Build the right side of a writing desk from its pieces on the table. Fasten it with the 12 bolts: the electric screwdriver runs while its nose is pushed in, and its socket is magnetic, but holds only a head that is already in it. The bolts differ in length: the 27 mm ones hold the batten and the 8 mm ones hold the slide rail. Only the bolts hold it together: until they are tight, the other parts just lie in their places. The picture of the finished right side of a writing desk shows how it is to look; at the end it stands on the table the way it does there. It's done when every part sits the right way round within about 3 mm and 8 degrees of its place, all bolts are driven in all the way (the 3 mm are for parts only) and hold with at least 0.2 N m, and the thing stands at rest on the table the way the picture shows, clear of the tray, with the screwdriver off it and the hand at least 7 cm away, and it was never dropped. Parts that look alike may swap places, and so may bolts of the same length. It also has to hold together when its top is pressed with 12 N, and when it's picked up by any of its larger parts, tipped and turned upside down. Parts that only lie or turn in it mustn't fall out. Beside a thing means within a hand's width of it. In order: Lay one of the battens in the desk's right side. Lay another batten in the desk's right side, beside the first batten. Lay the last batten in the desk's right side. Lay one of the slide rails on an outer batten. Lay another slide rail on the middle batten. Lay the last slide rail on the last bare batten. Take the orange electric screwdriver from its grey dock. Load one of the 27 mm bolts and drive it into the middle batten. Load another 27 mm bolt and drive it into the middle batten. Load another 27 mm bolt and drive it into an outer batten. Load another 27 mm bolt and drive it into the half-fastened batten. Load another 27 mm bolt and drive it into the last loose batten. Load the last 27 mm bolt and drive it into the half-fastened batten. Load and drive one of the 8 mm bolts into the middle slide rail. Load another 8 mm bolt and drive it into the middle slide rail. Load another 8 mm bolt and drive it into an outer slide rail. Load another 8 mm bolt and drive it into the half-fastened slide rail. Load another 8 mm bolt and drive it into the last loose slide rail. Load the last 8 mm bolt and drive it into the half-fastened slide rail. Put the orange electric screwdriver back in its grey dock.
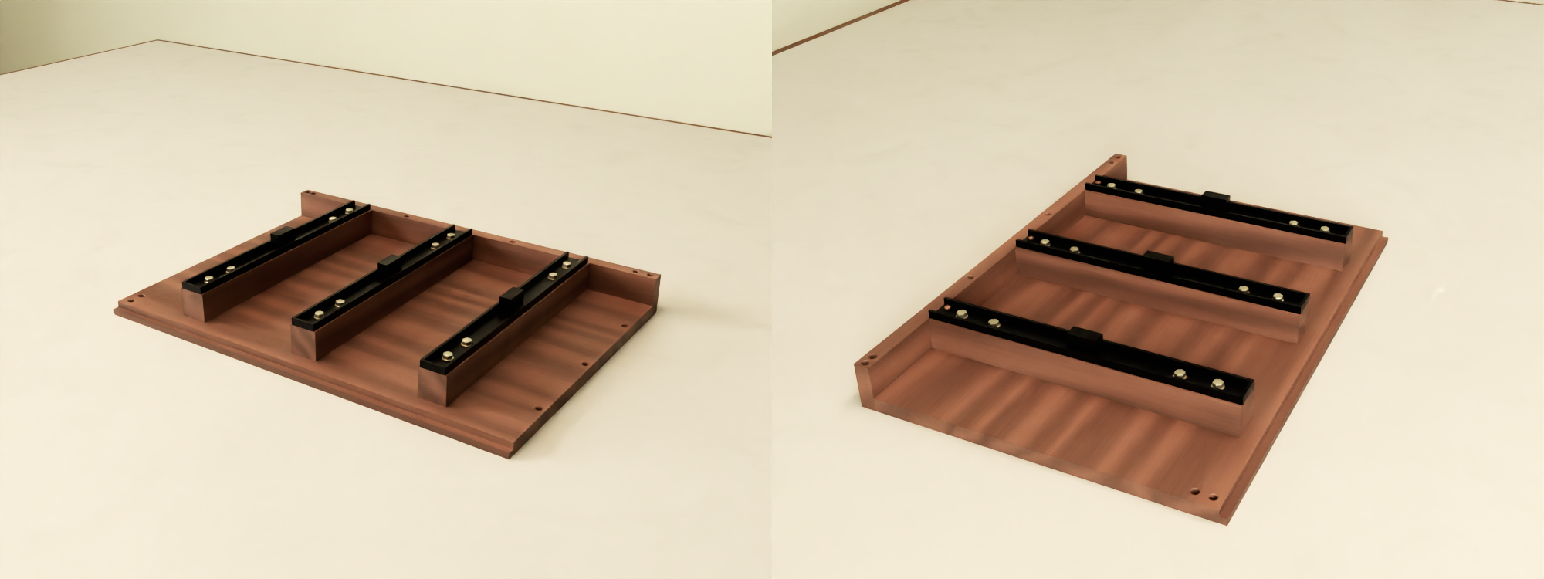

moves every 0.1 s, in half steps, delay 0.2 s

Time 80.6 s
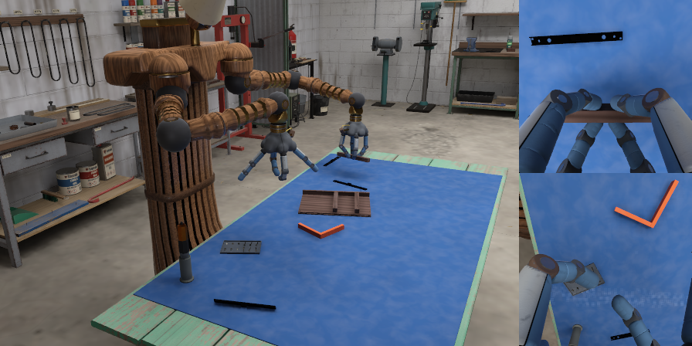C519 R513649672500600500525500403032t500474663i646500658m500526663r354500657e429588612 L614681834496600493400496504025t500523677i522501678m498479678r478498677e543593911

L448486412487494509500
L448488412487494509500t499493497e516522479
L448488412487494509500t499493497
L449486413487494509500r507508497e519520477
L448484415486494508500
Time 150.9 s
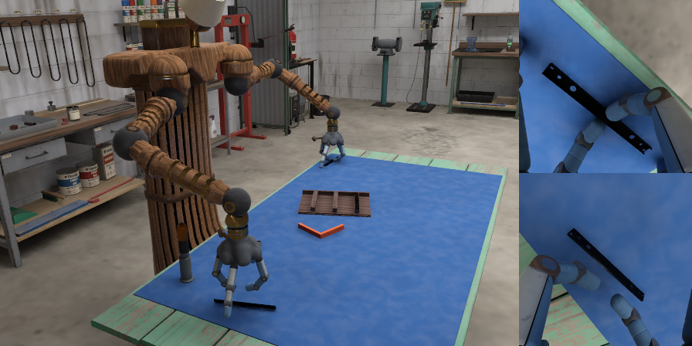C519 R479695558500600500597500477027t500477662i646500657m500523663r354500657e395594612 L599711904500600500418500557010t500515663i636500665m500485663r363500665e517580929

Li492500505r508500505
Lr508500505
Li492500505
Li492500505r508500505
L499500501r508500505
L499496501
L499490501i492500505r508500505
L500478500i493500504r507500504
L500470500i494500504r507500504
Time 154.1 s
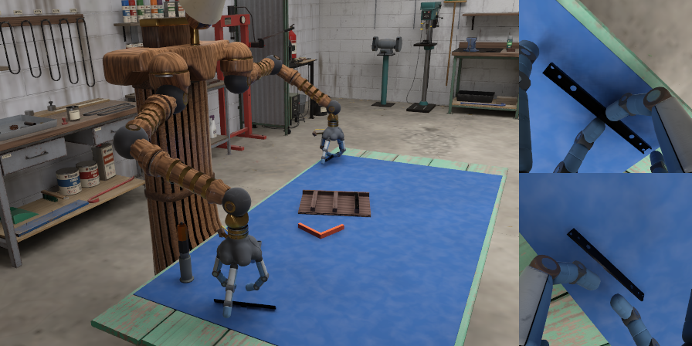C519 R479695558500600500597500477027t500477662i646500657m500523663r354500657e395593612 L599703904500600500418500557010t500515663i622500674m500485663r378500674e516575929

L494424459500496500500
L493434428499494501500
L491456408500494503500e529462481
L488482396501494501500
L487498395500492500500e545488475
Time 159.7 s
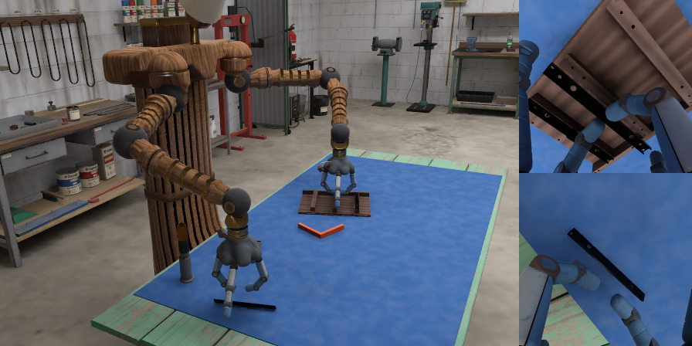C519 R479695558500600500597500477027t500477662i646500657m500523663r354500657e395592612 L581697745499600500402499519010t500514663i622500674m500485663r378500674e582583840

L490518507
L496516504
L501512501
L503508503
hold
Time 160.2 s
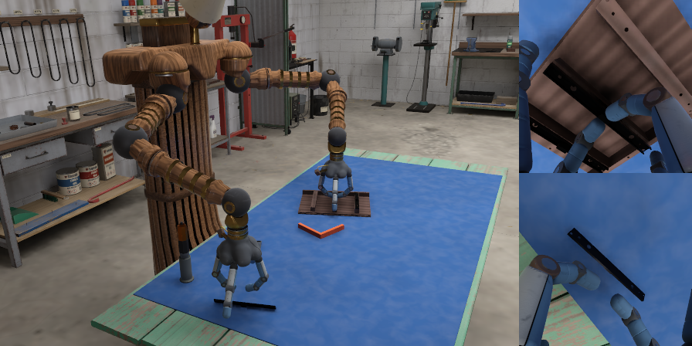C519 R479695558500600500597500477027t500477662i646500657m500523663r354500657e395592612 L579702746500600501402499519010t500514663i622500674m500485663r378500674e582586840

L500500503
L501502501
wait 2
L497500503
L494500503
hold
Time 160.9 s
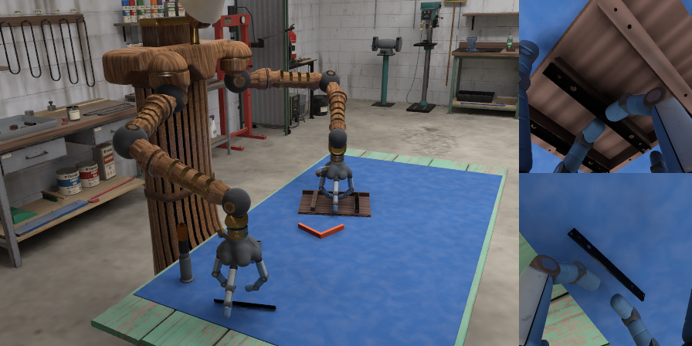C519 R479695558500600500597500477027t500477662i646500657m500523663r354500657e395592612 L580703746500600501402499518010t500514663i622500674m500485663r378500674e582587840

hold
hold
L500502503
L500504503
hold
L500504503
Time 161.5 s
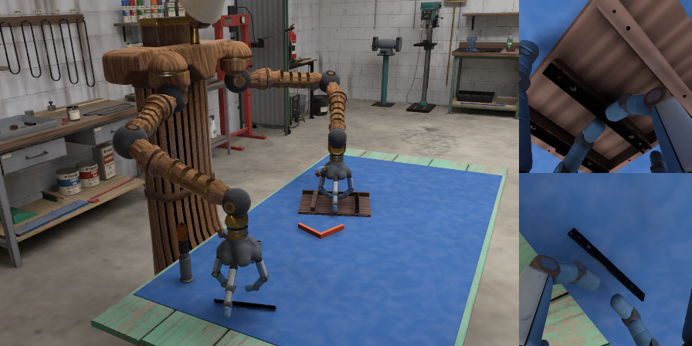C519 R479695558500600500597500477027t500477662i646500657m500523663r354500657e395592612 L579703746500600501402500519010t500514663i622500674m500485663r378500674e582587840

hold
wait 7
Lt500499499m500502499
Lt500501500m500499500
hold
Lt500502500m500498500
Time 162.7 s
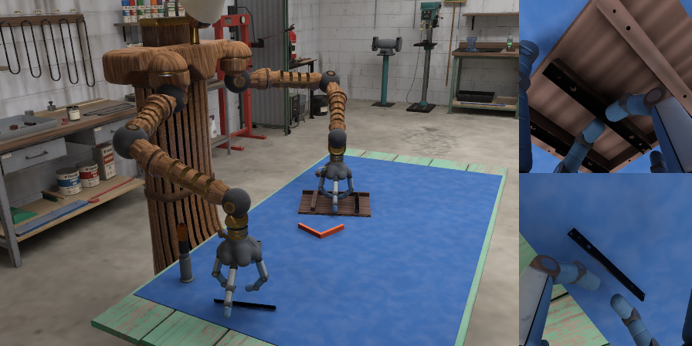C519 R479695558500600500597500477027t500477662i646500657m500523663r354500657e395592612 L579703746500600501402500519010t500514662i622500674m500485662r378500674e582587840

Lt500503500m500497500
Lt500506501i502500499m500494501r498500499
Lt500507501i512500493m500492501r488500493
Li518500489m500494501r483500489
Lt500503500i517500488m500497500r483500488
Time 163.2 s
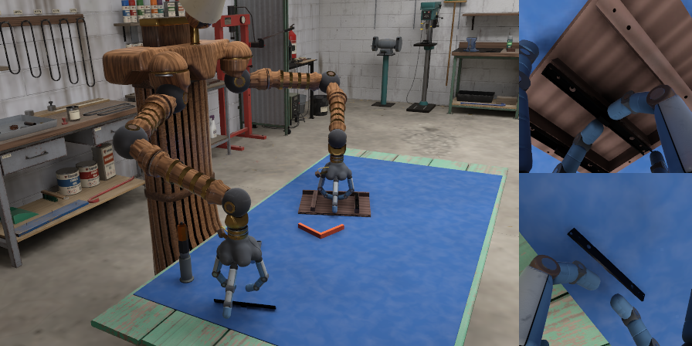C519 R479695558500600500597500477027t500477662i646500657m500523663r354500657e395592612 L579704746500600501402499519019t500519663i623500673m500480662r377500673e582587840

Li512500491r488500491
Li507500494r493500494
Lr496500497
Li501500499
Li504500496r499500499
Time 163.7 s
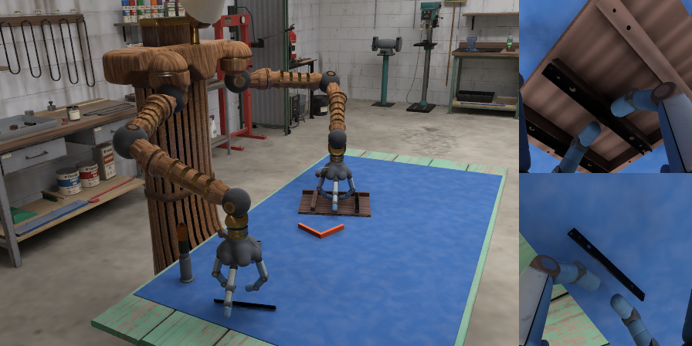C519 R479695558500600500597500477027t500477662i646500657m500523663r354500657e395592612 L579703746500600501402499519028t500524663i644500659m500476663r356500659e582587840

L500492503
L500484503i504500496e500488497
L497474503
L494470503i504500496
L484466507
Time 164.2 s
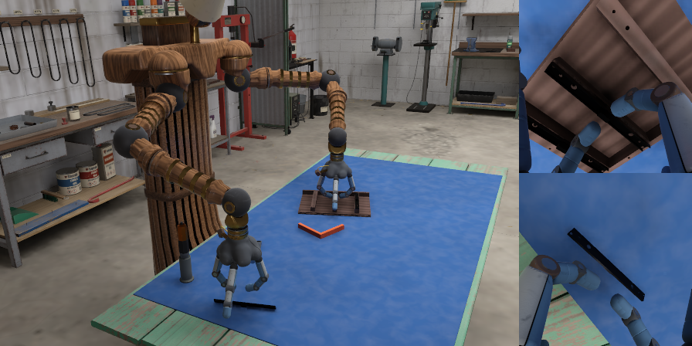C519 R479694558500600500597500477027t500477662i646500657m500523663r354500657e395591612 L579701746500600501402500519028t500524663i643500660m500476663r355500658e582586840

L473460509e501474507
L470468509
L477478505500500500500
L489486502
hold
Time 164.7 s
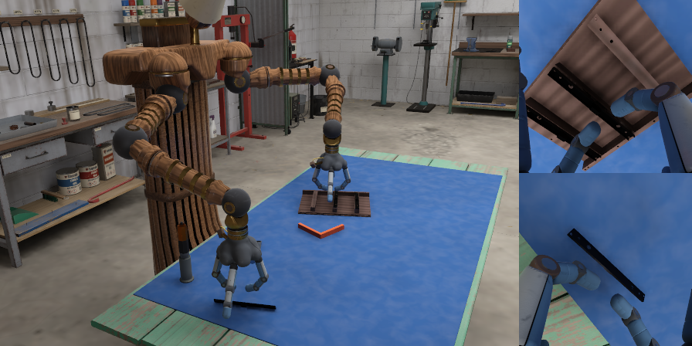C519 R479695558500600500597500477027t500477662i646500657m500523663r354500657e395592612 L574692748500600500402500519028t500524663i643500660m500476663r354500658e582579843

hold
hold
hold
hold
hold
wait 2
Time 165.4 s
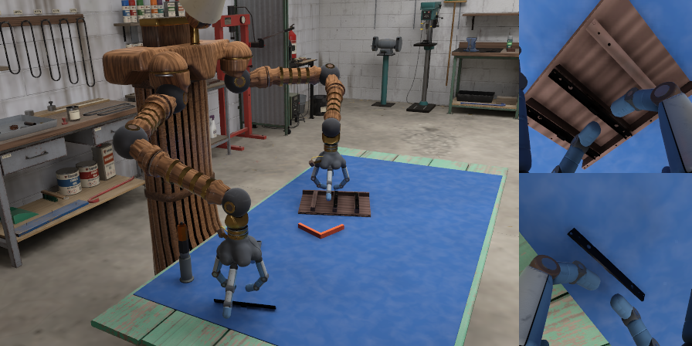C519 R479695558500600500597500477027t500477662i646500657m500523663r354500657e395592612 L573691748500600500402500518028t500524663i643500660m500476663r354500658e582579843

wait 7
L500500503
L507506502
L514514501
L524524497
L534534496
L526536498e501524486
L510534502
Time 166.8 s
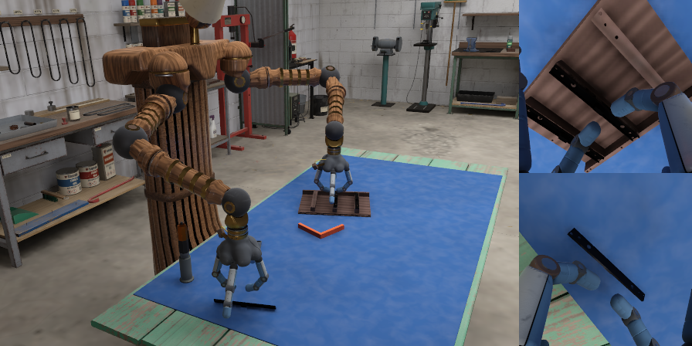C519 R479695558500600500597500477027t500477662i646500657m500523663r354500657e395592612 L577696747500600501402499518028t500524663i643500660m500476663r354500658e582581842

L501526504
L498518504
L498508504
hold
hold
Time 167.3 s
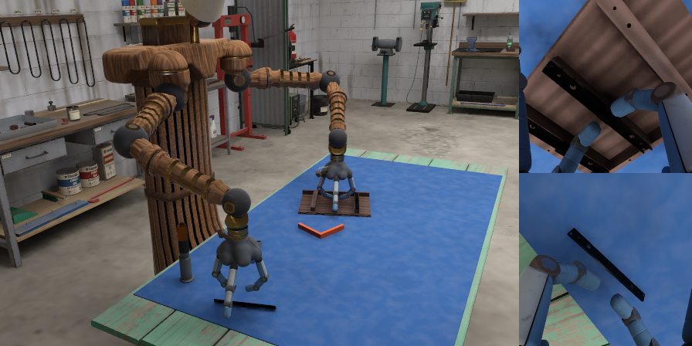C519 R479695558500600500597500477027t500477662i646500657m500523663r354500657e395592612 L580703747500600501402499518028t500524663i643500660m500476663r354500658e582587840

Lt500496500i503500497m500504500
Lt500495500m500505500
Lt500495500m500505500
Lt500495500m500505500
Lt500495500m500505500
Lt500495500m500505500
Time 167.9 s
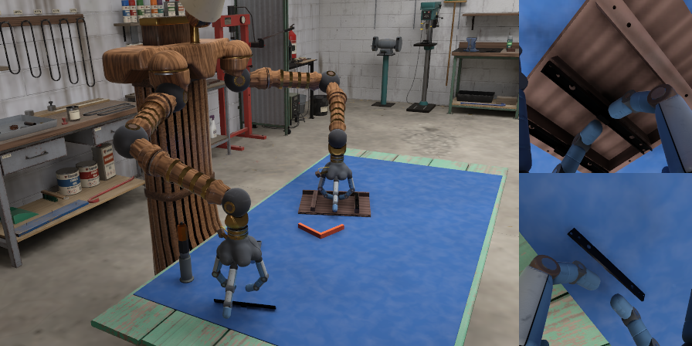C519 R479695558500600500597500477027t500477662i646500657m500523663r354500657e395592612 L580704747500600500402500518019t500519663i642500661m500480663r354500658e582587841

Lt500497500m500501500
Lt500498498i503500498m500503497r501500501
Lt500498497i499500501m500505496r506500505
Li495500504r508500506
L499500501t500497499i492500506m500505497r508500506
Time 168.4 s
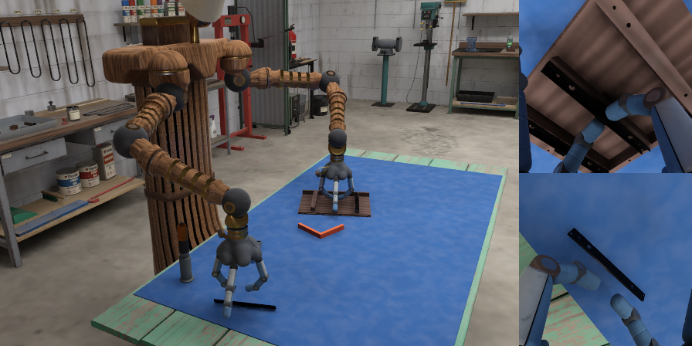C519 R479695558500600500597500477027t500477662i646500657m500523663r354500657e395592612 L580703747500600500402500518011t500514664i642500661m500484664r354500658e582587841

Li493500506r508500506
Li492500505r507500505
Li493500505r508500505
Li494500504r508500505
Li494500504r506500504
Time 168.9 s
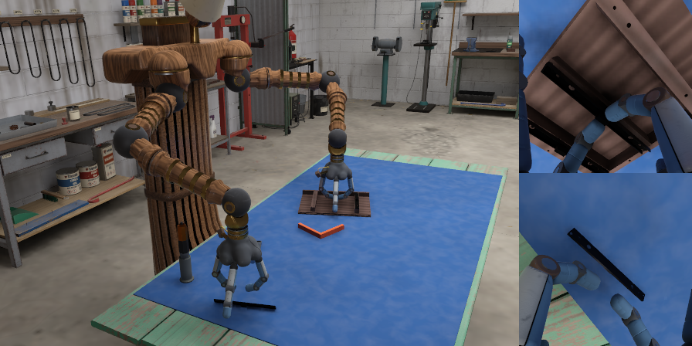C519 R479695558500600500597500477027t500477662i646500657m500523663r354500657e395592612 L580703747500600500402500518010t500514663i634500667m500484663r366500667e582587840

L500498503i496500502r505500503
L500492503r505500503
L500486500i498500501m500506496
L500484500i497500501
L499488501
